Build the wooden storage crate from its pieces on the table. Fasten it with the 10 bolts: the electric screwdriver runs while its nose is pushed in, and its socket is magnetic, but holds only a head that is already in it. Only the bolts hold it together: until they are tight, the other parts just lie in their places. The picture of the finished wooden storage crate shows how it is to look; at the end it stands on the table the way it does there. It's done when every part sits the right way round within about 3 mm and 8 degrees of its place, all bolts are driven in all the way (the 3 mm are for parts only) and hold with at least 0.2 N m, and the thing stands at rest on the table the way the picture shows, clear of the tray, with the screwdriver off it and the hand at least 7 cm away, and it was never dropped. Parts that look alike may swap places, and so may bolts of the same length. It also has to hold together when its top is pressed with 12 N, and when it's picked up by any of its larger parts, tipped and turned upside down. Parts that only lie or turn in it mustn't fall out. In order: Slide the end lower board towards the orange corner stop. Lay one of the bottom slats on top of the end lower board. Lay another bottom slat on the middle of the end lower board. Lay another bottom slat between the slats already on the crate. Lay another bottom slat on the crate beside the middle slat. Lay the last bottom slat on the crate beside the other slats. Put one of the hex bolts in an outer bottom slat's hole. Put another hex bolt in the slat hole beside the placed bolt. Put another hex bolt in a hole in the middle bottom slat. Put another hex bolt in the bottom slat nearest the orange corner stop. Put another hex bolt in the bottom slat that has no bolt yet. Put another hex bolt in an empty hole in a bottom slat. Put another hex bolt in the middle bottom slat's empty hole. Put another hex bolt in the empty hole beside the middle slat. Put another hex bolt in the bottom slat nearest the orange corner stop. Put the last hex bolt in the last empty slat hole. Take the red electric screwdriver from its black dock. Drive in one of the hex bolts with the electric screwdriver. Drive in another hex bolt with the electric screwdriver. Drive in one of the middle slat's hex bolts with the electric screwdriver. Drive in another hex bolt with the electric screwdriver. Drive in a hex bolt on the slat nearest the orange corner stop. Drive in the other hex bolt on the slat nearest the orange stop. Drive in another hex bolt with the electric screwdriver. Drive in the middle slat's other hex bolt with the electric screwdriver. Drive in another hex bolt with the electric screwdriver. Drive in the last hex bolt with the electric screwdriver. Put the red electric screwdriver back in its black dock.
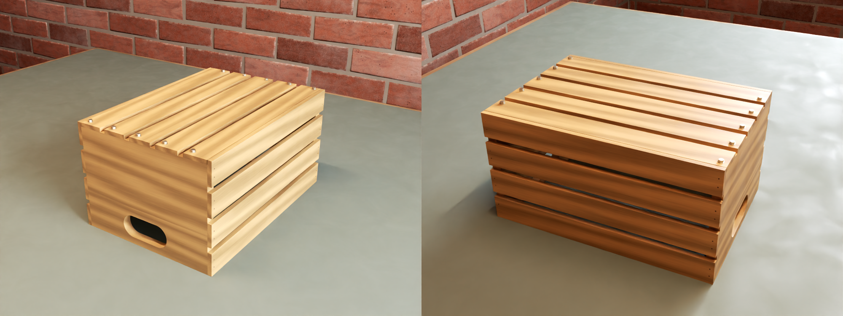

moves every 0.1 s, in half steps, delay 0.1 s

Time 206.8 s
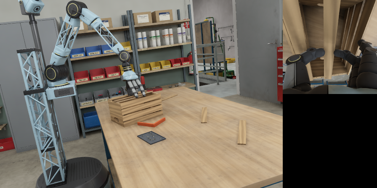C512 R477578638509598485551483416025t500473658i530594676m500522660r470603674e399420664

R500502500
hold
hold
R500500500
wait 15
Rt500506498m500491496r500503498
Rt500501500m500498500r500501500
Rt500499500m500501500
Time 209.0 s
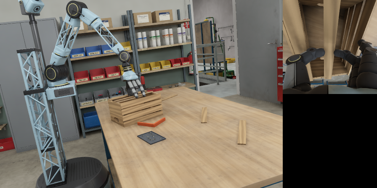C512 R477578638509598485551483416025t500473658i530594676m500522660r470602674e399420664

hold
Rt500498500m500502500
Rt500497500i500509496m500504500r500506496
Rt500499500i500519490r500513491
Ri500520489r500516488
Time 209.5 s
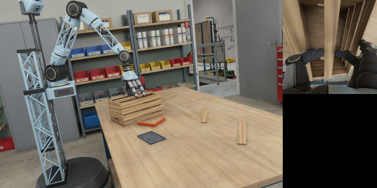C512 R477579638509598485551483416030t500471658i530602673m500525660r470608670e399420664

Ri500516489r500514489
Ri500512491r500510492
Ri500509492r500506495
Ri500507494
Rr500501499
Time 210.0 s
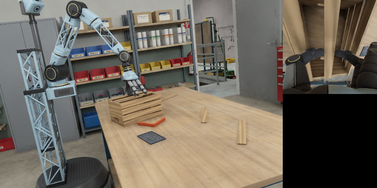C512 R477578638509598485551483416031t500471658i530621660m500526660r470623659e399420664

Ri500505496r500503497
hold
hold
Ri500501499
hold
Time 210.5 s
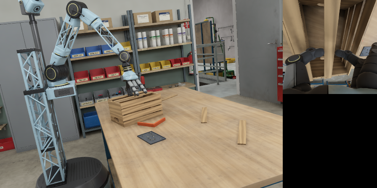C512 R477578638509598485551483416031t500471658i530625657m500526660r470622659e399420664

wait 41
R500498503t500499500m500502500
R508488515t500495500m500505500
R518480531
R532478553
R542482572
R549486585
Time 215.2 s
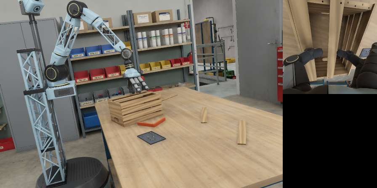C512 R481575646509598485551483416040t500467658i530625657m500531661r470622659e399419668

R552490593
R554494595
R555496596
R554498595500498500500
R554500595502496501500e535524530
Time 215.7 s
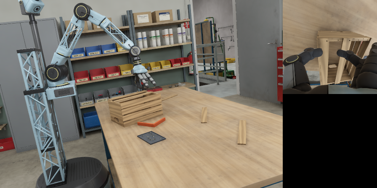C512 R497573673509598485551482416041t500467658i530625657m500531661r470622659e408424682

R554504595503496503500
R555508593503494503500
R554510595506494502500
R554512595506494502500
R553514592506492502500
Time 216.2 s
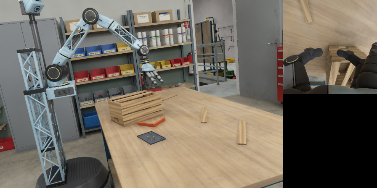C512 R511575698507599489556487418041t500467658i530625657m500531661r470622659e419433690

R554518595505492504500
R554522595505492504500
R553528592506492502500e548558524
R553534589506492502500
R551540585506492502500
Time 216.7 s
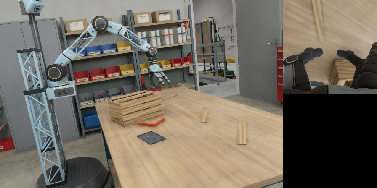C512 R524580721503600493561492421041t500467658i530625657m500531661r470622659e429444697

R549548585506492502500
R547556578507492501500
R543568570507492501500
R538576561506494502500
R528578547504494501500
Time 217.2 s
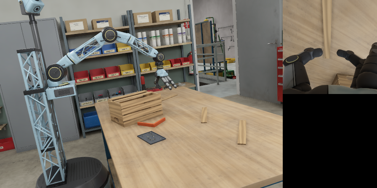C512 R537597744500600498567499426041t500467658i530625657m500531661r470622659e444470708

R518574531
R508562515
R503546505
R502524501501500498500
hold
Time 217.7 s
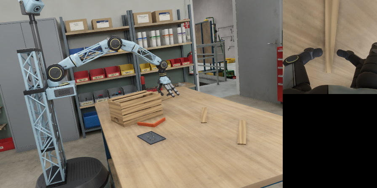C512 R540612748500600499569500427041t500467658i530625657m500531661r470622659e448483711

R500500500501500498500
hold
hold
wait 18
R500502500
R498512499e505510491
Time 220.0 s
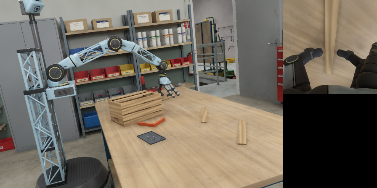C512 R540612748500600500569500427041t500467658i530625657m500531661r470622659e448482711

R500520497
R500522497
R501518498
R498516499
R498512499
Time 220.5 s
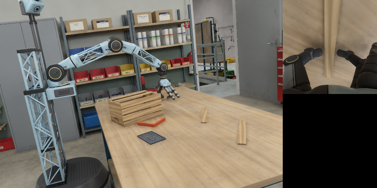C512 R540617748500600500569500427041t500467658i530625657m500531661r470622659e450486710

hold
R500502500
hold
hold
R500498500t500503500m500499500r500502498
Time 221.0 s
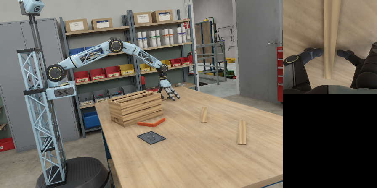C512 R540618748500600500569500427041t500467658i530625657m500531661r470622659e450486710

Rt500506500m500496500
Rt500507500m500494500
Rr500503497
Rm500494500
Rt500502500m500494500
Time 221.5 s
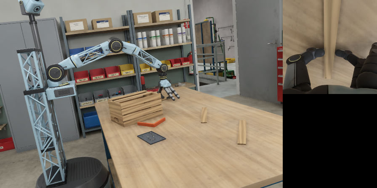C512 R540618748500600500569500427029t500473658i530625657m500525661r470621660e450486710

Rt500502500m500494500
Rt500498499m500499499
Rt500502498i500497502m500495497r500502498
Ri500495504r500501499
Rt500504498i500493506m500493497r500499501
Ri500493505r500499501
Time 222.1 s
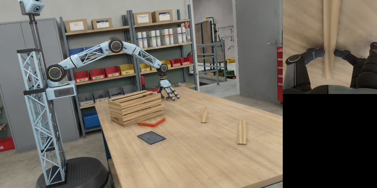C512 R540618748500600500569500427026t500473658i530621660m500522660r470619662e450486710

Rt500505498i500492506m500492497r500498501
Ri500492506m500491497r500497502
Rt500506498i500494504m500490496r500497502
Rt500507497i500492505m500489495r500493505
Rt500508497i500492505m500488495r500492505
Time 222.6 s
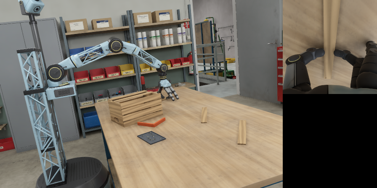C512 R540618748501600500568499427025t500473658i530613666m500521660r470615665e450486710

Rt500509496i500492505m500487494r500492505
Ri500492505r500493505
Ri500492505m500486493r500492505
Rt500510495i500492505m500485492r500492505
Ri500492505m500484492r500493504
R496496502i500492505r500492505
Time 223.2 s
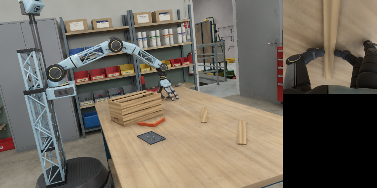C512 R540617748501600499568498427025t500473659i530608669m500521661r470608669e449485711

R496476499i500492505r500492505
R492452494i500492505r500492504
R489428483503500503500i500494503
R480418470i500497501r500497501
R470416454r500496502
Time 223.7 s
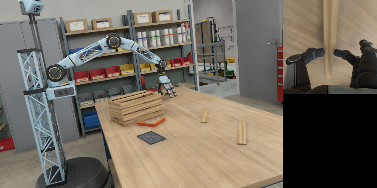C512 R537604744500600500569500427025t500473659i530598675m500521661r470599674e446474707

R461418441i500498501r500496502
R454424430i500497501
R450434426
R445442422e456424447
R445448420
